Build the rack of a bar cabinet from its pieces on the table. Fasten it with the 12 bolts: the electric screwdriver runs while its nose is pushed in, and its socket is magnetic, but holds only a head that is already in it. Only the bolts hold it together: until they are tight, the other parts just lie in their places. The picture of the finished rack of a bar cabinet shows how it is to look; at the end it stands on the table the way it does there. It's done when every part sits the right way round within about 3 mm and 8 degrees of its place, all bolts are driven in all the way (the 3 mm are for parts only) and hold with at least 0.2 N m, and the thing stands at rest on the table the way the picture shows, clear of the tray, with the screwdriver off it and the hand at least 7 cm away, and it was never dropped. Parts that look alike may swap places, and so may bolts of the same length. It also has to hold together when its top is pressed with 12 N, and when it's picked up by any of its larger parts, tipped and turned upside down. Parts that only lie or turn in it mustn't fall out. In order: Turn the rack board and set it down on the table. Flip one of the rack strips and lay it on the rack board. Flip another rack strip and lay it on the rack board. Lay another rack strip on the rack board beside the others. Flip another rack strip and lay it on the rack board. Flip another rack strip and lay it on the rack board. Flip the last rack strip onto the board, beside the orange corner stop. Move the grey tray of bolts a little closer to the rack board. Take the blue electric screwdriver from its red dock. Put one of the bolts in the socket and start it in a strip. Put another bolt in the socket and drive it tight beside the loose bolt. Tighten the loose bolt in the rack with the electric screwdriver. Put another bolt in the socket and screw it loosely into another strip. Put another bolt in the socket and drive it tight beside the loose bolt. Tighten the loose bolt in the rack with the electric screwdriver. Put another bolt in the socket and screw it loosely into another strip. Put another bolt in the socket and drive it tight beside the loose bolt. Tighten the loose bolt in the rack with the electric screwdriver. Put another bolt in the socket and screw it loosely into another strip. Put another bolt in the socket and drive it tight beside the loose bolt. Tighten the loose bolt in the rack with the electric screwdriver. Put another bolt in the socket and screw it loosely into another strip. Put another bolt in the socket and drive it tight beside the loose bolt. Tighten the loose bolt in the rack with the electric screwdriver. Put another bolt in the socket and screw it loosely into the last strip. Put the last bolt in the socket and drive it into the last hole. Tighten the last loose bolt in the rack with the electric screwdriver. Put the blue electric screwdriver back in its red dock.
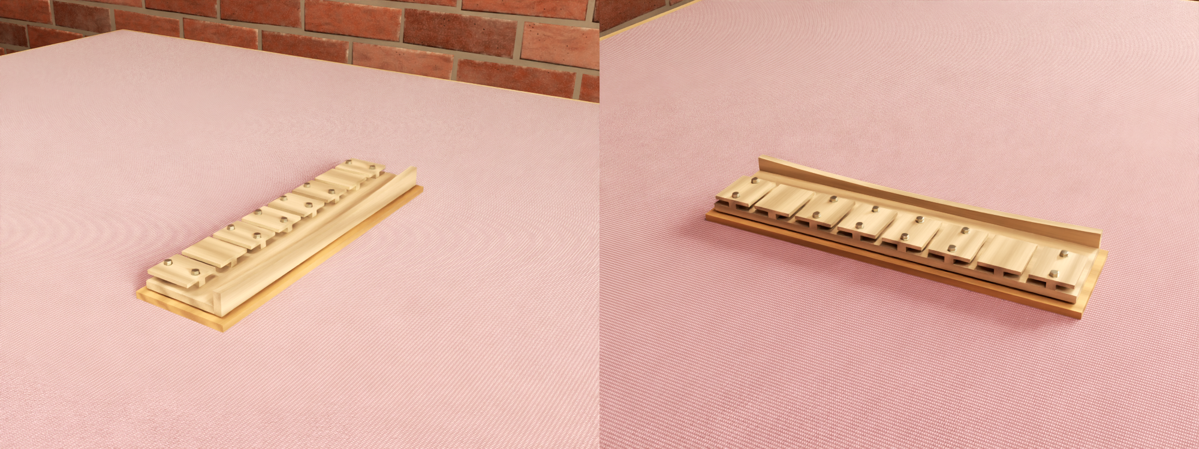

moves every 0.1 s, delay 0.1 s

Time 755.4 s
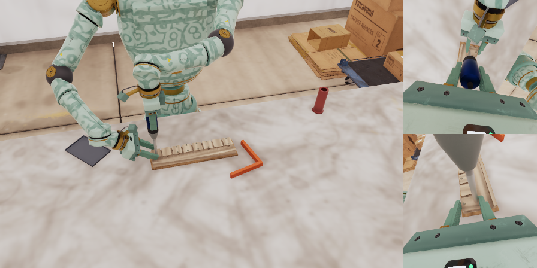C543 R459727469579559517522499402040e372672512 L460689465497600501478499597037e515638512

L500491501
L500486500
L500485500
L500484500
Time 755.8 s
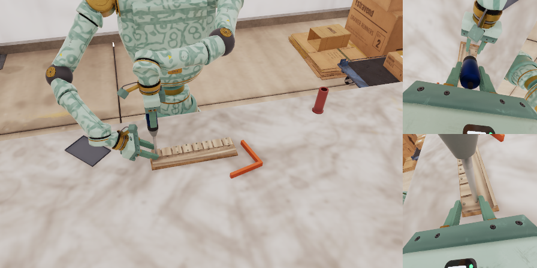C543 R459727469579559517522499402040e372672512 L460685465497600501478499597037e516637511

L500483501
R500499501500500501514 L500487501
hold
R500500500500500500500
